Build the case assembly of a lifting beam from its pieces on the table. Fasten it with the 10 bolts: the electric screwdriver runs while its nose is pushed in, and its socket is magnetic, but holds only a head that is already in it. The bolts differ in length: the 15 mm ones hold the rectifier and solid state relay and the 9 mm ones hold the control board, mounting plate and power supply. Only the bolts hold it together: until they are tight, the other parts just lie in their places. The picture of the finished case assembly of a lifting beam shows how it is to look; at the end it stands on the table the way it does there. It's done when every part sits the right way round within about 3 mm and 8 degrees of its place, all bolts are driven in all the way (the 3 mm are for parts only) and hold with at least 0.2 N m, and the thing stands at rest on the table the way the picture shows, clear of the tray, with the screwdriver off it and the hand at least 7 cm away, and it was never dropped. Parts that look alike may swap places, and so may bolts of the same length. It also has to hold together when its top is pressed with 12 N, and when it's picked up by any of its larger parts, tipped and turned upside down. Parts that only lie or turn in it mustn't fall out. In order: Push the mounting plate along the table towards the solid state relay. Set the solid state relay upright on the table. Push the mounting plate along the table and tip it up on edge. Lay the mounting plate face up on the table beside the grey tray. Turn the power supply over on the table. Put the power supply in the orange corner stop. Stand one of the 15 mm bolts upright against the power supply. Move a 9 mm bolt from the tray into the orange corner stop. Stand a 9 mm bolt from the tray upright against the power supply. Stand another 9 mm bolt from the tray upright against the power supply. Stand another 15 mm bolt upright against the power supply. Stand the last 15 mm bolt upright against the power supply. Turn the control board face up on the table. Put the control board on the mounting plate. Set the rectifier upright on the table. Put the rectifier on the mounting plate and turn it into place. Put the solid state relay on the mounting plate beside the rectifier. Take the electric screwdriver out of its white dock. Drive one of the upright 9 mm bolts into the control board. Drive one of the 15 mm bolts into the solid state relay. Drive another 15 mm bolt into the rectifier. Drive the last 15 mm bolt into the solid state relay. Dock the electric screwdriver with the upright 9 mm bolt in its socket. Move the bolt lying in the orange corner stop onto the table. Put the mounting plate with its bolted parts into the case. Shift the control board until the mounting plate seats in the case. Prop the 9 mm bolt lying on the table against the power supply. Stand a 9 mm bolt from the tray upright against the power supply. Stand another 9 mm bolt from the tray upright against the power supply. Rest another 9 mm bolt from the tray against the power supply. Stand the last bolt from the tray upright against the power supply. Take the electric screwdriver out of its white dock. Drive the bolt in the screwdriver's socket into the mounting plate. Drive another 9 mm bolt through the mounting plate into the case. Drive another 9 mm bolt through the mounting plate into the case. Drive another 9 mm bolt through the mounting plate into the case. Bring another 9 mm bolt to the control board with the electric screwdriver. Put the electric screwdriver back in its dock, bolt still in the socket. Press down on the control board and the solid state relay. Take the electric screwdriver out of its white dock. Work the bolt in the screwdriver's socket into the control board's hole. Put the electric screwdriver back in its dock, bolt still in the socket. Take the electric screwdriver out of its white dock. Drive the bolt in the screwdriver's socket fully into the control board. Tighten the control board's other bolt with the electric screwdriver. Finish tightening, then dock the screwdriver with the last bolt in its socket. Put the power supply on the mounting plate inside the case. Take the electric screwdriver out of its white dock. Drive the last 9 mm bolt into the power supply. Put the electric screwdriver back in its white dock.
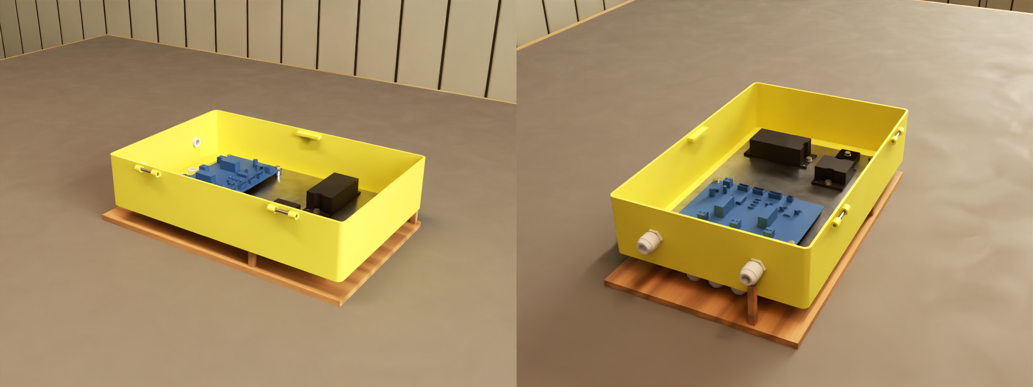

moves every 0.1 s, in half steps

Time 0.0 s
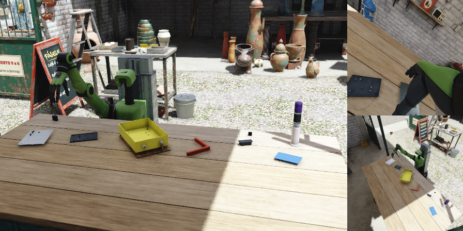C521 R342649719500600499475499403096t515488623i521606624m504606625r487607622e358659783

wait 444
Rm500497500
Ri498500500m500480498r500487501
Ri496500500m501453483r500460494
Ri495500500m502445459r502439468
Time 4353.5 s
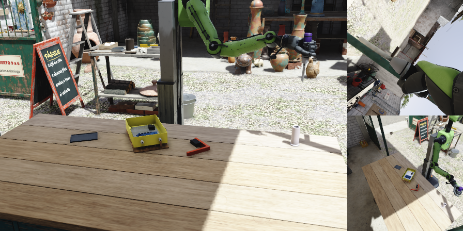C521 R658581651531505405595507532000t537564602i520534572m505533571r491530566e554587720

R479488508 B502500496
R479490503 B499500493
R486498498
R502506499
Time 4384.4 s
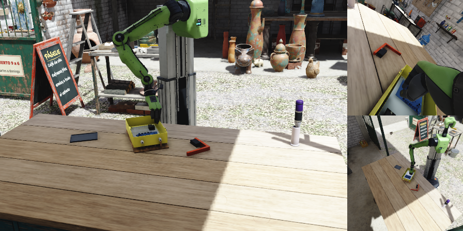C521 R471679697496600499536501407000t515537624i516557625m506543574r490541566e425580756

R478504528512516497500
R487508519507510497500
R494512510
R497514504499502498500
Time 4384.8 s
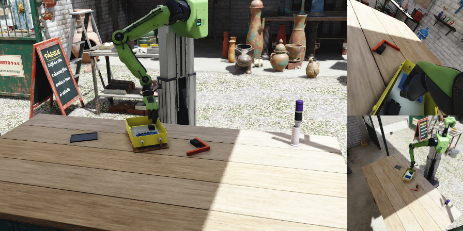C521 R469681701498600503530504405000t515537624i516557625m506543574r490541566e424579756

R500512500
R500506500
hold
hold
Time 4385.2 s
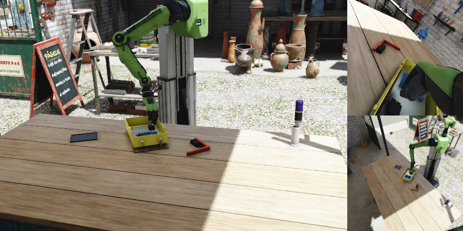C521 R469682701498600503530503405000t515537624i516557625m506543574r490541566e424581758

hold
hold
hold
hold
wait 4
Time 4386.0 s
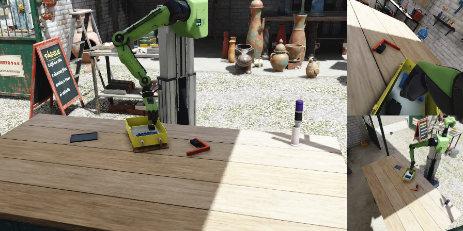C521 R469682701498600503530503405000t515537624i516557625m506543574r490541566e424581758

hold
hold
hold
hold
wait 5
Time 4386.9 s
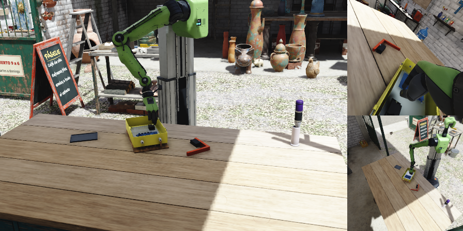C521 R469682701498600503530503405000t515537624i516557625m506543574r490541566e424581758

hold
hold
hold
hold
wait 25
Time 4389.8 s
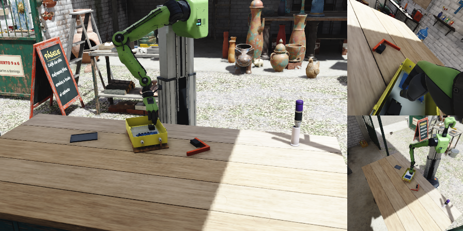C521 R469682701498600503530503405000t515537624i516557625m506543574r490541566e424581758

hold
hold
hold
hold
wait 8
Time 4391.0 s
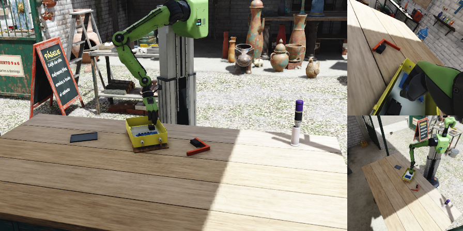C521 R469682701498600503530503405000t515537624i516557625m506543574r490541566e424581758

hold
hold
hold
hold
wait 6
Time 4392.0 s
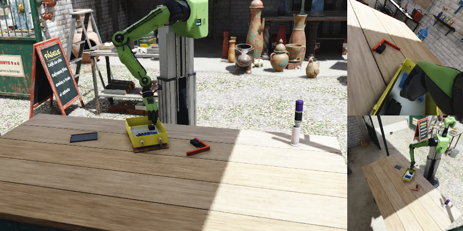C521 R469682701498600503530503405000t515537624i516557625m506543574r490541566e424581758

hold
hold
hold
hold
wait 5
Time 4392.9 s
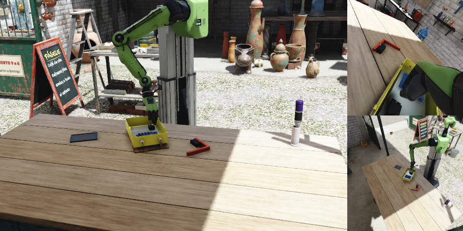C521 R469682701498600503530503405000t515537624i516557625m506543574r490541566e424581758

hold
hold
hold
hold
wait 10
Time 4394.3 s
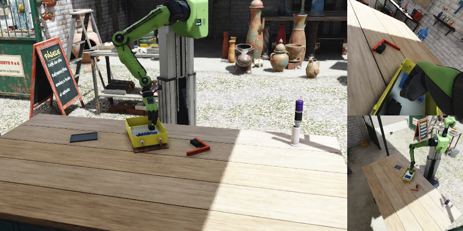C521 R469682701498600503530503405000t515537624i516557625m506543574r490541566e424581758

hold
hold
hold
hold
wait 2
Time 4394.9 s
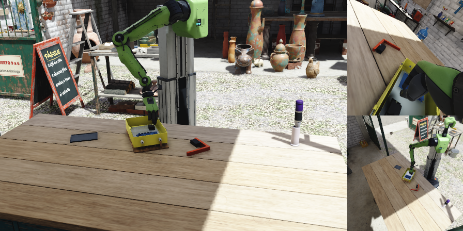C521 R469682701498600503530503405000t515537624i516557625m506543574r490541566e424581758

hold
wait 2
R502504499
R501516497497502499500
R503526496496502500500
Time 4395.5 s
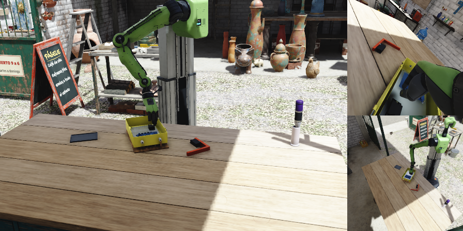C521 R469684700498600502529502404000t515537624i516557625m506543574r490541566e425583760

R504530498
R502528499497500499500
R502524499497500499500
R502520499
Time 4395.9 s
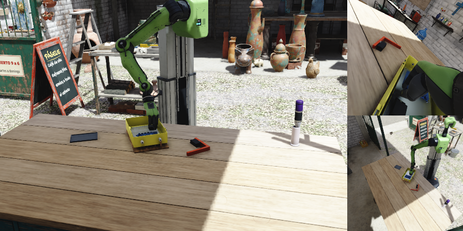C521 R469690700499600499529500404000t515537624i516557625m506543574r490541566e428590765

R500514500
R500510500
R502508499
R500506500500500500500
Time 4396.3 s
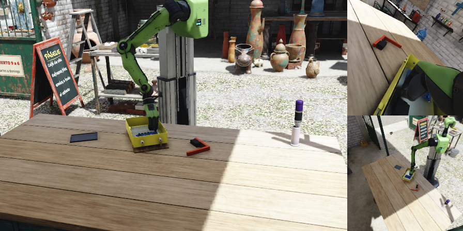C521 R469692700499600499529499404000t515537624i516557625m506543574r490541566e429593766

hold
R500500500
hold
hold
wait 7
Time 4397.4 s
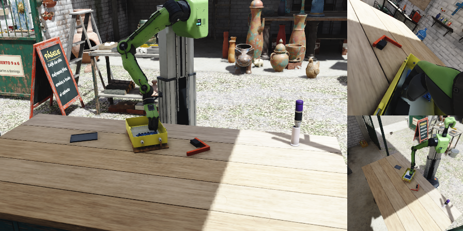C521 R469692700499600499529499404000t515537624i516557625m506543574r490541566e430594767

hold
hold
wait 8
Rt500498500i499503500
Rt500496500i499504500
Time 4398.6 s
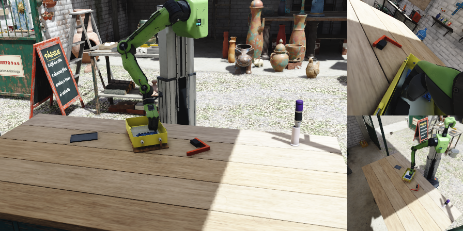C521 R469692700499600499529499404000t515537624i516557625m506543574r490541566e430594767

hold
Ri500502500
hold
hold
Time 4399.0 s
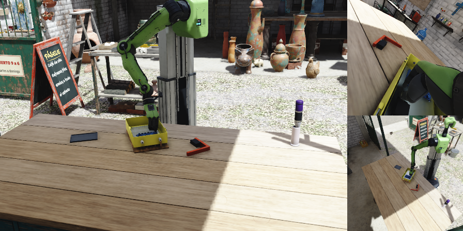C521 R469692700499600499529499404004t515533624i516560625m506543574r490541566e430594767

hold
hold
hold
hold
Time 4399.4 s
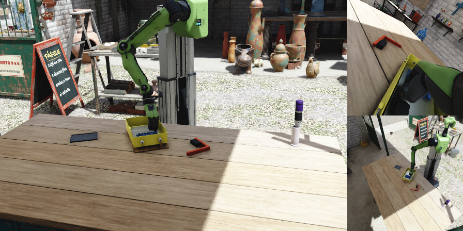C521 R469692700499600499529499404004t515533624i516560625m506543574r490541566e430594767

hold
hold
hold
hold
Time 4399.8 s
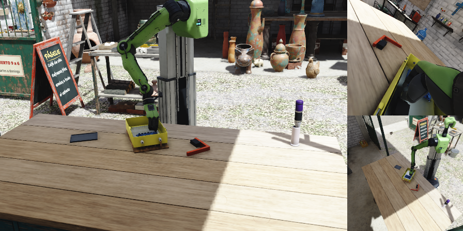C521 R469692700499600499529499404004t515533624i516560625m506543574r490541566e430594767

hold
hold
hold
hold
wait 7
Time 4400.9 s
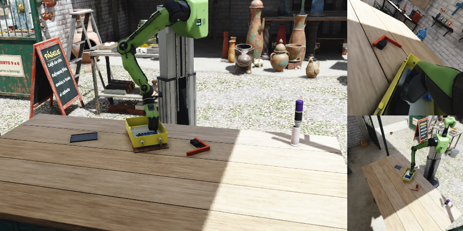C521 R469692700499600499529499404004t515533624i516560625m506543574r490541566e430594767

hold
hold
hold
hold
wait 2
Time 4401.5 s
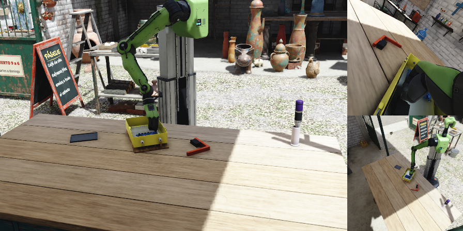C521 R469692700499600499529499404004t515533624i516560625m506543574r490541566e430594767

hold
hold
hold
hold
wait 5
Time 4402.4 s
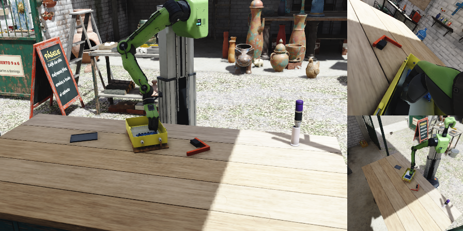C521 R469692700499600499529499404004t515533624i516560625m506543574r490541566e430594767

hold
hold
hold
hold
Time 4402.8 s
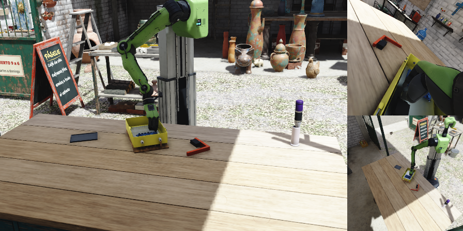C521 R469692700499600499529499404004t515533624i516560625m506543574r490541566e430594767

hold
hold
hold
hold
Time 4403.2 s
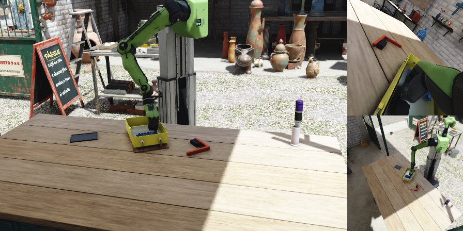C521 R469692700499600499529499404004t515533624i516560625m506543574r490541566e430594767

hold
hold
hold
hold
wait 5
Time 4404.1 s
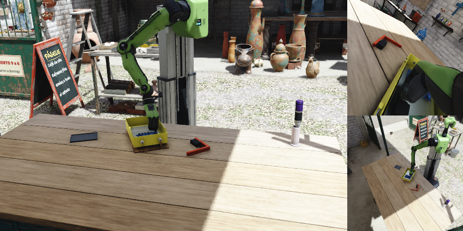C521 R469692700499600499529499404004t515533624i516560625m506543574r490541566e430594767

hold
hold
hold
hold
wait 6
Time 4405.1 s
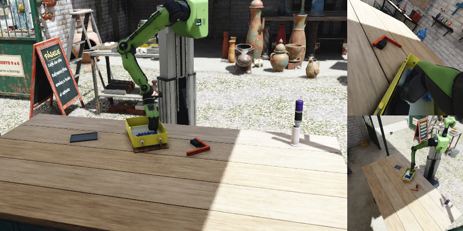C521 R469692700499600499529499404004t515533624i516560625m506543574r490541566e430594767

hold
hold
hold
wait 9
Rt501502500
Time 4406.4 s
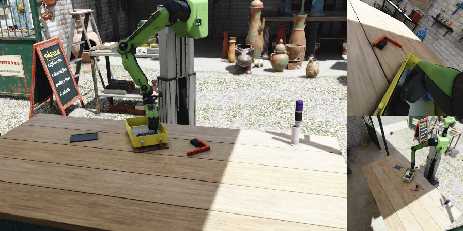C521 R469692700499600499529499404004t515533624i516560625m506543574r490541566e430594767

Rt501510498i501492498m500500499r500500499
Rt502519493i503483493m500500497r500500497
Rt503525489i505476489
Rt502517493i503484493m500500497r500500497
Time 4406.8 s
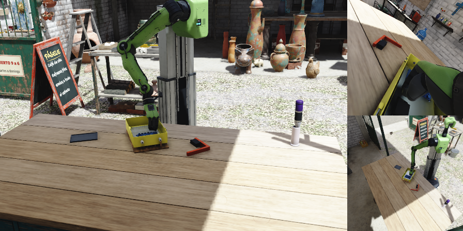C521 R469692700499600499529499404000t516543622i517552623m506543571r490541563e430594767

Rt502515494i503486494m500500497r500500497
Rt502514494i503487494m500500497
Rt499493502i498506502m500500505r500500505
Ri495506502
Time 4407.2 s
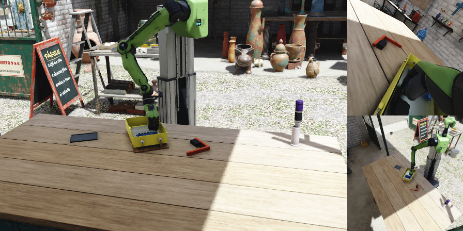C521 R469692700499600499529499404000t516542622i520553624m506543570r490540562e430594767

Rt499493502
Rt500493501i498505501r500500501
hold
Rt500497500
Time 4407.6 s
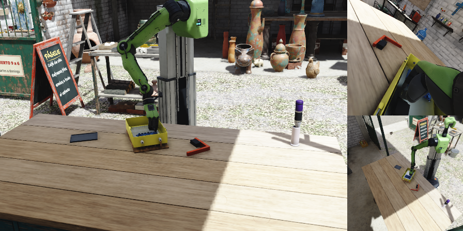C521 R469692700499600499529499404003t515533624i516560625m506543575r490540566e430594767

hold
hold
hold
hold
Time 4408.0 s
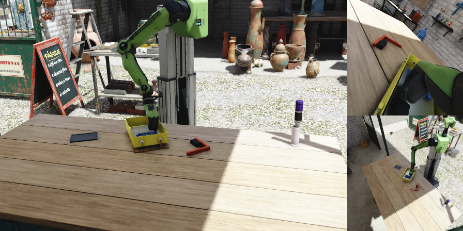C521 R469692700499600499529499404005t515533624i515561626m506543575r490540566e430594767

hold
hold
hold
hold
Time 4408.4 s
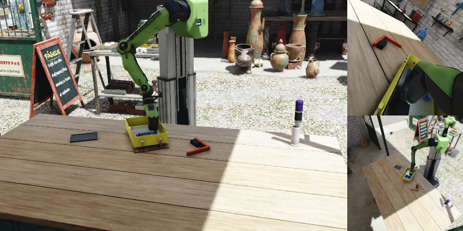C521 R469692700499600499529499404005t515533624i515561626m506543575r490540566e430594767

hold
hold
hold
hold
hold
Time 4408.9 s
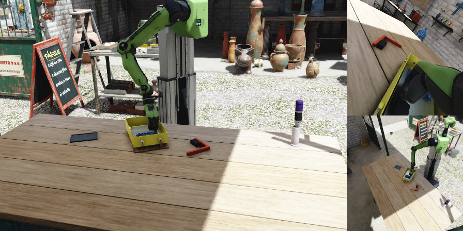C521 R469692700499600499529499404005t515533624i515561626m506543575r490540566e430594767

hold
hold
hold
hold
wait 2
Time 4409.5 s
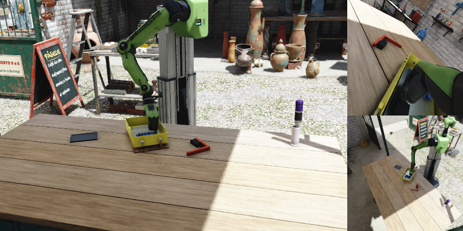C521 R469692700499600499529499404005t515533624i515561626m506543575r490540566e430594767

hold
hold
hold
hold
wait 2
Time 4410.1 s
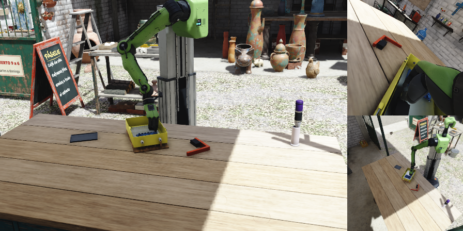C521 R469692700499600499529499404005t515533624i515561626m506543575r490540566e430594767

hold
hold
hold
hold
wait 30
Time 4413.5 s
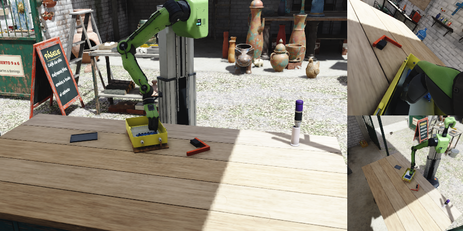C521 R469692700499600499529499404005t515533624i515561626m506543575r490540566e430594767

hold
hold
Rt500503500i500497500
Rt501508498i502491497m500500499r500500499
Rt502521492i504478491m500500497r500500497
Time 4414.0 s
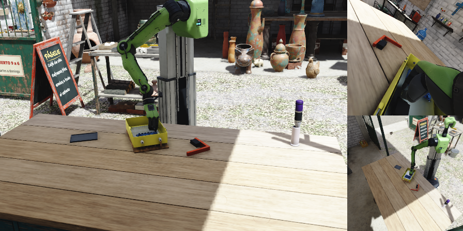C521 R469692700499600499529499404000t516538623i517554624m506543574r490540566e430594767

Rt504531485i506470484
Rt503526487m500500497r500500497
Ri505478487m500500497r500500497
Rt504523489i504479488m500500497
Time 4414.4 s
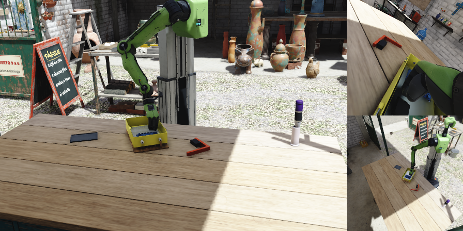C521 R469692700499600499529499404000t514542622i517550622m506544570r490540561e430594767

Rt504520491i504482491m500500497r500500497
Rt503516493i503485493m500500497r500501497
Rt501494503i499507503m500500502r500500506
Rt500494503r500499506
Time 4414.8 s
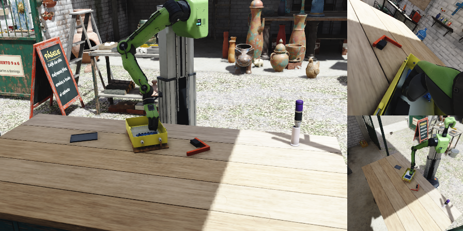C521 R469692700499600499529499404000t515540623i517553624m506544569r490540563e430594767

Rt500495502m500500503r500500506
Rm500500502r500500502
Rm500500502
Rm500500502
Rm500500502
R500496500m500500502
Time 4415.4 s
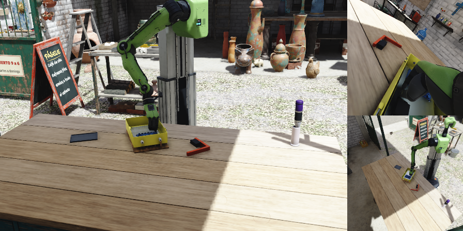C521 R469692700499600499529499404000t515536624i516557626m506543573r490540566e430594767

R500492500
R500488500
R501484502502500499500
R502478499
